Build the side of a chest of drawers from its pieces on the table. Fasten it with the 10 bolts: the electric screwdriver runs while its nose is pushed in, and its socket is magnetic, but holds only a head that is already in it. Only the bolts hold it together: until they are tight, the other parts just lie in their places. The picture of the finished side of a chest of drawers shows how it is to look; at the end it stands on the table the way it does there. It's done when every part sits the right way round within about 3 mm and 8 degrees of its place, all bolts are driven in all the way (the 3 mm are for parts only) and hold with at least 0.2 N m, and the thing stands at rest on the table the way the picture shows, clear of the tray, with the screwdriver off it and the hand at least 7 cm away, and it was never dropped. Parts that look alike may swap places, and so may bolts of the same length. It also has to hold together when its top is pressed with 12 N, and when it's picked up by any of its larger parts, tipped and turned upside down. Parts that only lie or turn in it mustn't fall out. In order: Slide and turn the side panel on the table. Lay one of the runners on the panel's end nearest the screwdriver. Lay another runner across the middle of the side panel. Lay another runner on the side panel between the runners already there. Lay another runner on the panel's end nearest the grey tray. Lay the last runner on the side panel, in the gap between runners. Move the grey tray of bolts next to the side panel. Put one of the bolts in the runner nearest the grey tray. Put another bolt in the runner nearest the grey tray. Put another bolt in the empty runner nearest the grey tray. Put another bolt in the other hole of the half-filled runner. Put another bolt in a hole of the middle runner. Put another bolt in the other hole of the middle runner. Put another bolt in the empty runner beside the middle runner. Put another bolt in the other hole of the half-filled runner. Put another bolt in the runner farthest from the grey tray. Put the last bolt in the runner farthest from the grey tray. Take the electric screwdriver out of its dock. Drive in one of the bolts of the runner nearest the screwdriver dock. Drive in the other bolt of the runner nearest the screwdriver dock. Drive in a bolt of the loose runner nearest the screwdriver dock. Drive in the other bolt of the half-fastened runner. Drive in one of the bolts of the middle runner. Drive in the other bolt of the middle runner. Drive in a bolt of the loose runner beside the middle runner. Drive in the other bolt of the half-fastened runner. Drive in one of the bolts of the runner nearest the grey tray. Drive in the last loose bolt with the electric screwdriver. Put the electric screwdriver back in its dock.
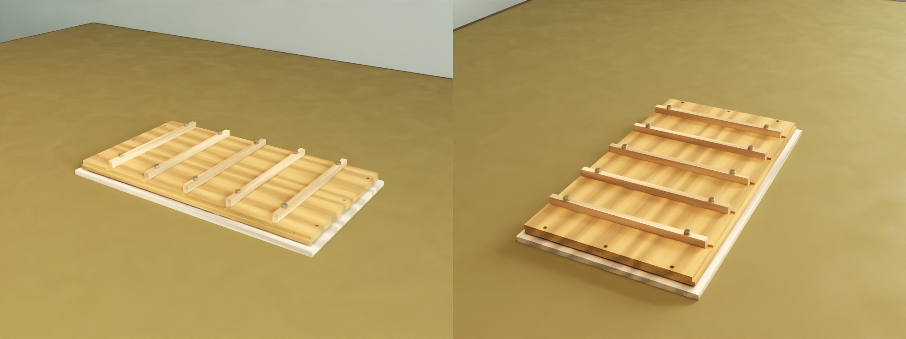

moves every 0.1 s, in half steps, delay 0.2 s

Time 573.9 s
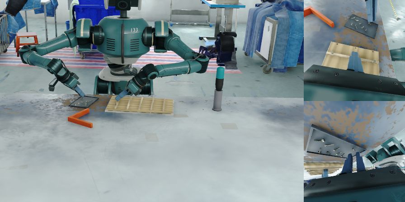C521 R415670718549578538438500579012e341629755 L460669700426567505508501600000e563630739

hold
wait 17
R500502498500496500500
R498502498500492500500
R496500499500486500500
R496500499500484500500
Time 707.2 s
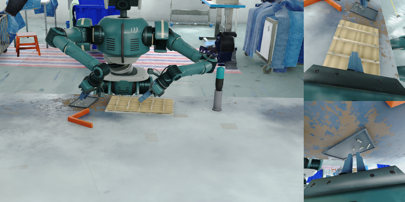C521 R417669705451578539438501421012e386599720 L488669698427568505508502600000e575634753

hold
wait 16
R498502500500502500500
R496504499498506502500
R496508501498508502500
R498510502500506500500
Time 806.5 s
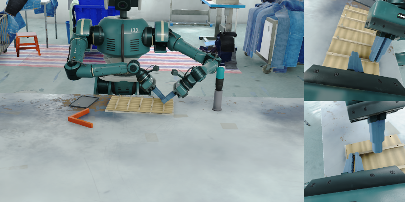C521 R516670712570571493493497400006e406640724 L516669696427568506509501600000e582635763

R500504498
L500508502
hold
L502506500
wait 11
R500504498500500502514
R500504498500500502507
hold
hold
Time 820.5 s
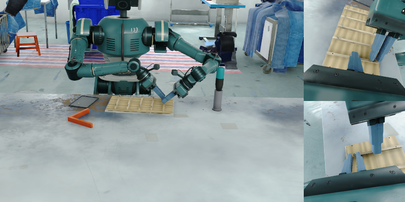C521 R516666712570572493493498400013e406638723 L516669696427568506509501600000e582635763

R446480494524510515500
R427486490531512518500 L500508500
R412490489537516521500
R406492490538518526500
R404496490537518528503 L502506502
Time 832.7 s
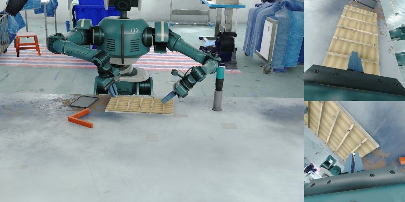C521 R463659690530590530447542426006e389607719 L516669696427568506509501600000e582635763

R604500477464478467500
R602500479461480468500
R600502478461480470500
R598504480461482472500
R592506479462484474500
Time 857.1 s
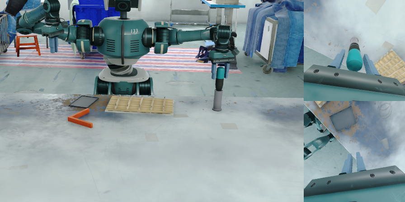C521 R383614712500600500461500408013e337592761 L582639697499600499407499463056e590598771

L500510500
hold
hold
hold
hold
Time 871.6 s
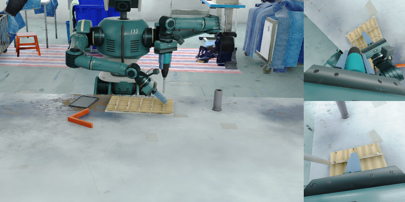C521 R518668696574567495493499400000e407623718 L517631714499600499423499436037e578584757

hold
Re499518504
hold
hold
R498508500
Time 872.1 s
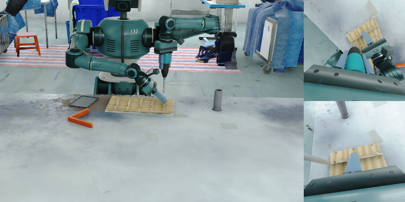C521 R518668696574567495493500400000e407625719 L517631714499600499423499436037e578583757

hold
hold
hold
hold
hold
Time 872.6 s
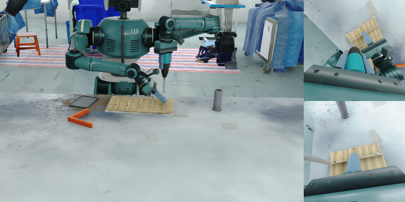C521 R518668696574567495493500400000e407625719 L517631714499600499423499436037e578583757

hold
hold
hold
hold
hold
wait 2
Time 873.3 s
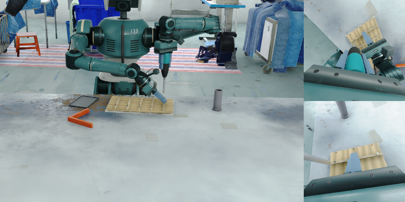C521 R518668696574567495493500400000e407625719 L517631714499600499423499436037e578583757

hold
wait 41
L502500500
L504504499
L507508495
L507510495
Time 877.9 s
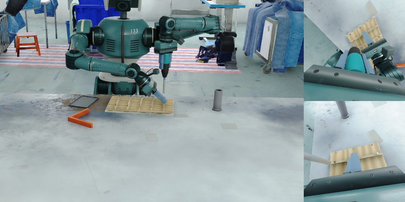C521 R518668696574567495493499400000e407625719 L517631713499600499423499436037e578584758

L507510497
L504510499
L502510498
L500510500
L500510500
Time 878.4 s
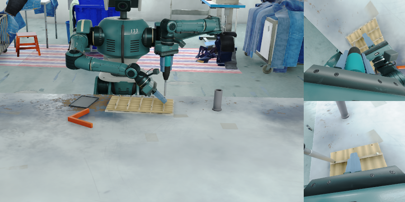C521 R518668696574567495493499400000e407625719 L518635713499600499423499436037e579585758

L500510500
L500510500
L500512500
R500510500
hold
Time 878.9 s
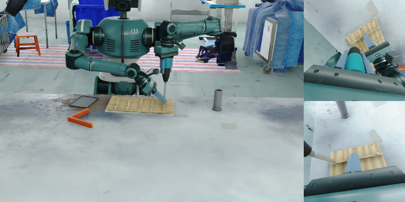C521 R518668696574567495493499400000e407625719 L518637713499600498424498436037e579586758

hold
L502508498
L500510498
hold
hold
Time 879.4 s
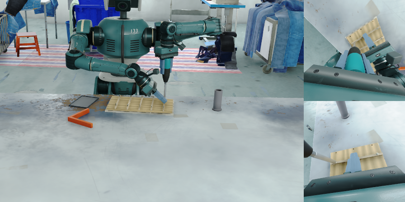C521 R518668696574567495493499400000e407625719 L518637713499600499424499436037e579586757

hold
L502508498
hold
L500510498
hold
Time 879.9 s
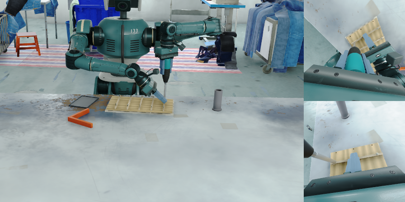C521 R518668696574567495493499400000e407625719 L518637713499600499424499436037e579587757

hold
R498508500
hold
R500510500
L500508500
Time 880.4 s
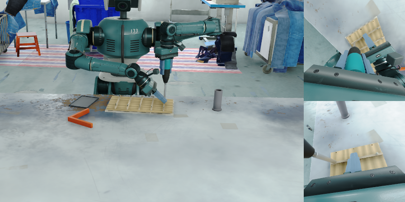C521 R518668696574567495493499400000e407625719 L518638713500600499424499436037e579587757

L502510498
hold
L500508498
hold
hold
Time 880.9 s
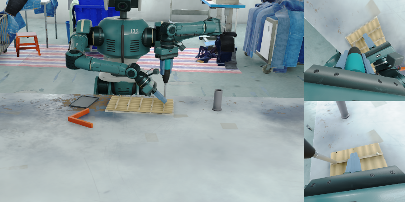C521 R518668696574567495493499400000e407625719 L518638713499600499424499436037e579587757

L502510498
hold
L500508498
hold
L500508498
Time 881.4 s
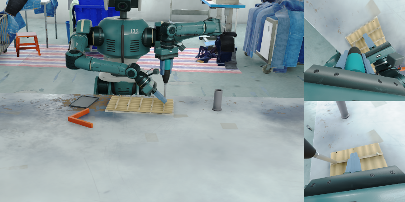C521 R518668696574567495493499400000e407625719 L518638713499600499424499436037e579587757

hold
L502510498
hold
hold
hold
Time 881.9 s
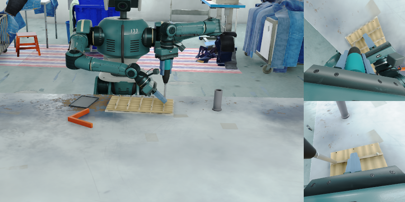C521 R518668696574567495493499400000e407625719 L518638713499600499424499436037e579587757

hold
L500510498
hold
hold
hold
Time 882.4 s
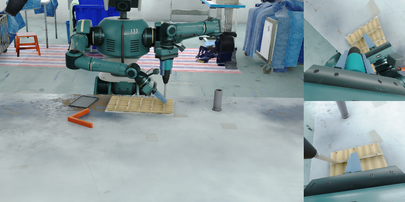C521 R518668696574567495493499400000e407625719 L518639713499600499424499436037e579587757

hold
hold
hold
L500510498
hold
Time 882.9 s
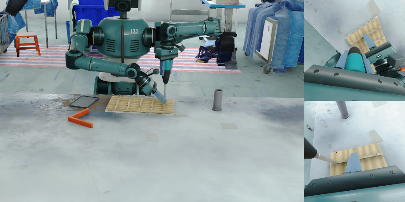C521 R518668696574567495493499400000e407625719 L518639713499600499424499436037e579587757

hold
hold
hold
hold
L500510498
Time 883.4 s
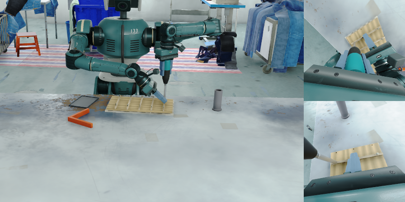C521 R518668696574567495493499400000e407625719 L518639713500600499424499436037e579587757

hold
hold
hold
hold
hold
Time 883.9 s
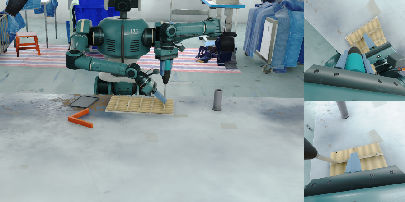C521 R518668696574567495493499400000e407625719 L518639713500600499424499436037e579587757

hold
Le494694444
Re500502500
R498508498 Le499650465
L513512498
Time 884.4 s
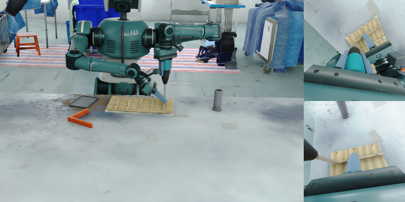C521 R518668696574567495493499400000e407625719 L517639713504600499422502438037e578600751

R500510500
L502506498
L500504498e502492502
L500500498
L500494498e502484502
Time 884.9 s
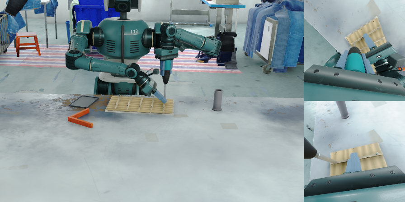C521 R518668696574567495493499400000e407625719 L518639713499600499424499436037e579610750

L502490498
L502488498e502482502
L503480496
L503478494e498476502
L511480486e499474504
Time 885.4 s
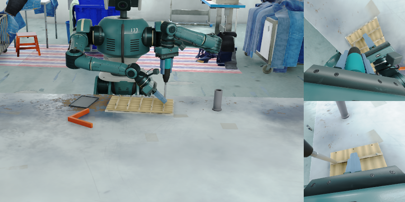C521 R518668696574567495493499400000e407623719 L519636712500600499424499436037e579606750

L523478474e501474506
R498508500 L528480459e497468504
L525486446e491466496
L514488436e481464484
L501492431
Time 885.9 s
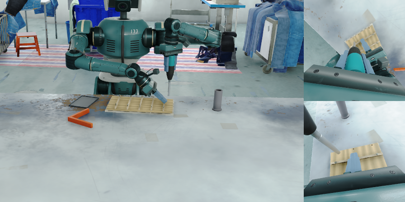C521 R518668696574567495493500400000e407625719 L525631702499600499424499436037e578598751

L488494433
R500510500 L477498441
L469500451
L463504460
R498508502 L469504472
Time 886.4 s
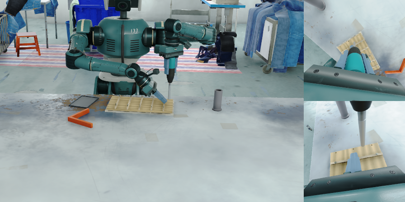C521 R518668696574567495493499400000e407624719 L519630686500600499424499436037e568595742

L479500484
L489498492
R500510500 L494498497
hold
R498508500
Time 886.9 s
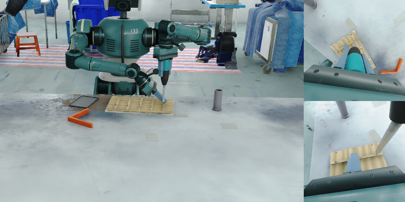C521 R518668696574567495493499400000e407624719 L515631682500600499424499436037e563594738

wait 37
L500500498
L501504496
L501508496
L503510494
L503510494
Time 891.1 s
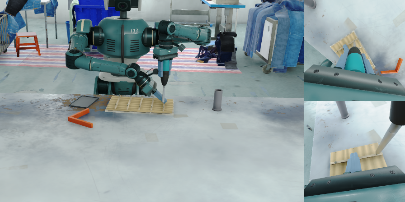C521 R518668696574567495493500400000e407624719 L515632682500600499424499436037e563595737

L503512496
L500512500
L500510500
L500508500
L500510500
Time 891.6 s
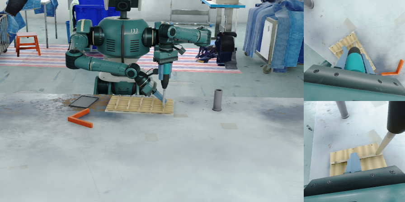C521 R518668696574567495493500400000e407624719 L516635681500600499423499436037e564597737

L500512500
L500514500
R500510500
hold
hold
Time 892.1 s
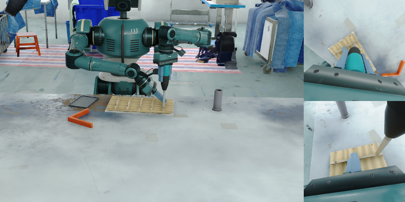C521 R518668696574567495493499400000e407624719 L516637681500600498424499435037e564597737

L498510498
hold
L500510500
L500510500
L500512498
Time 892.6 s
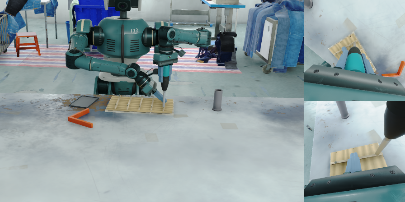C521 R518668696574567495493499400000e407624719 L516637681500600499424499436037e564597737

hold
hold
hold
L500512500
hold
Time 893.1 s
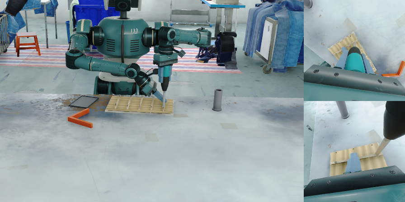C521 R518668696574567495493499400000e407624719 L516637681500600499424499436037e564598737

hold
hold
hold
L498512498
hold
